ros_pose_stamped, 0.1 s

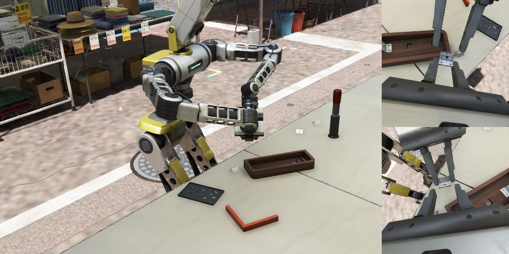R 423 -112 132, -30 64 -71, 91 42 0, 42. L 405 -73 112, 30 -64 -71, -91 -41 -1, 30. Base. Camera 1095 -1502 930, -51 74 -43, 84 54 -6
right_pose: {position: {x: 0.4229, y: -0.1124, z: 0.1320}, orientation: {x: -0.497, y: -0.780, z: -0.204, w: 0.321}}
right_gripper: {position: 0.0416}
left_pose: {position: {x: 0.4045, y: -0.0729, z: 0.1116}, orientation: {x: 0.776, y: -0.502, z: 0.324, w: 0.202}}
left_gripper: {position: 0.0297}
base: {forward: 0.0000, left: 0.0000, turn_left: 0.000}

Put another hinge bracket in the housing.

right_pose: {position: {x: 0.4186, y: -0.1038, z: 0.1233}, orientation: {x: -0.495, y: -0.780, z: -0.208, w: 0.320}}
left_pose: {position: {x: 0.4045, y: -0.0730, z: 0.1116}, orientation: {x: 0.777, y: -0.501, z: 0.324, w: 0.202}}
left_gripper: {position: 0.0236}
